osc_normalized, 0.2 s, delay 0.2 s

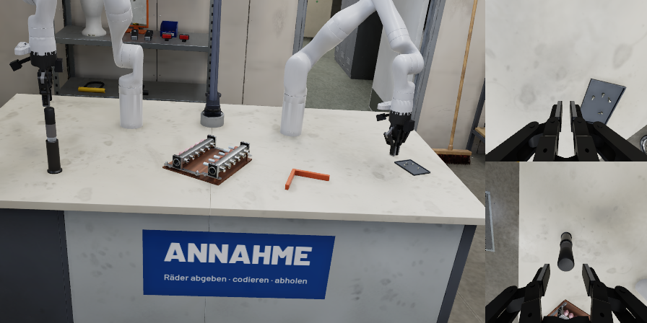R 505 -520 1018, 1 -1 -100, -99 -17 0, 50. L 373 664 840, 5 3 -100, -56 83 0, 12. Camera 2093 -18 1566, -90 7 -42, 4 100 7

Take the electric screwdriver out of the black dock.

[0.000, 0.000, 0.000, 0.000, 0.000, 0.000, -0.17, -0.015, 0.096, -0.078, -0.001, -0.002, -0.061, 0.72]
